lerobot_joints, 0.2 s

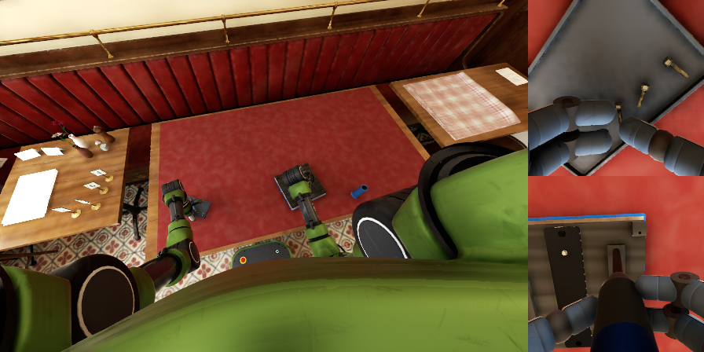R joints -5 -16 113 -39 -89 -103, 374 -264 903, -1 1 -100, -26 97 1, 18, tips 0 -17 126, 12 21 130, -12 16 129. L joints 13 7 68 -3 -107 -6, 437 309 773, 14 2 -99, -98 -13 -14, 3, tips 0 11 130, 12 -9 131, -12 -10 131. Torso joints 752. Base. Camera 91 -12 1738, 43 -10 -89, -23 -97 0
{"right_j1.pos": -4.5, "right_j2.pos": -15.8, "right_j3.pos": 112.8, "right_j4.pos": -38.5, "right_j5.pos": -89.1, "right_j6.pos": -102.8, "right_grip.pos": 15, "right_thumb_x.pos": 0.0, "right_thumb_y.pos": -17.0, "right_thumb_z.pos": 126.5, "right_index_x.pos": 11.5, "right_index_y.pos": 20.7, "right_index_z.pos": 129.9, "right_middle_x.pos": -11.5, "right_middle_y.pos": 16.2, "right_middle_z.pos": 128.7, "left_j1.pos": 13.2, "left_j2.pos": 7.3, "left_j3.pos": 68.0, "left_j4.pos": -3.2, "left_j5.pos": -107.0, "left_j6.pos": -5.5, "left_grip.pos": 3, "left_thumb_x.pos": 0.0, "left_thumb_y.pos": 10.8, "left_thumb_z.pos": 129.8, "left_index_x.pos": 11.5, "left_index_y.pos": -9.4, "left_index_z.pos": 130.8, "left_middle_x.pos": -11.5, "left_middle_y.pos": -9.6, "left_middle_z.pos": 130.7, "t1.pos": 752.3, "forward.pos": 0.0, "left.pos": 0.0, "turn_left.pos": 0.0}

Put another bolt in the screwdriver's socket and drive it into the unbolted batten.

{"right_j1.pos": -4.5, "right_j2.pos": -16.0, "right_j3.pos": 111.4, "right_j4.pos": -38.5, "right_j5.pos": -88.0, "right_j6.pos": -101.8, "right_grip.pos": 3, "right_thumb_x.pos": 0.0, "right_thumb_y.pos": 0.6, "right_thumb_z.pos": 115.9, "right_index_x.pos": 11.5, "right_index_y.pos": 3.1, "right_index_z.pos": 122.0, "right_middle_x.pos": -11.5, "right_middle_y.pos": 3.8, "right_middle_z.pos": 122.9, "left_j1.pos": 12.9, "left_j2.pos": 8.0, "left_j3.pos": 65.6, "left_j4.pos": -3.4, "left_j5.pos": -105.5, "left_j6.pos": -5.7, "left_grip.pos": 3, "left_thumb_x.pos": 0.0, "left_thumb_y.pos": 11.0, "left_thumb_z.pos": 129.9, "left_index_x.pos": 11.5, "left_index_y.pos": -9.8, "left_index_z.pos": 131.2, "left_middle_x.pos": -11.5, "left_middle_y.pos": -9.0, "left_middle_z.pos": 130.6, "t1.pos": 751.5, "forward.pos": 0.0, "left.pos": 0.1, "turn_left.pos": 0.0}
